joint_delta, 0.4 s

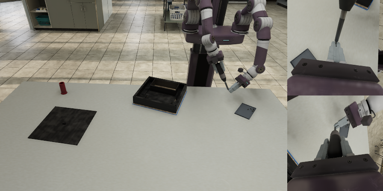R joints -10 6 74 66 54 35 -19, 436 -19 245, 9 49 -87, 27 83 49, 35. L joints 7 48 62 55 82 46 8, 450 78 98, 16 -69 -71, -99 -8 -15, 2. Torso joints 830. Base. Camera 1685 -453 877, -82 -5 -56, -6 100 0

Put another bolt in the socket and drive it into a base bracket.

R501484535464485512343490 L500500500500500501499498 B500500500
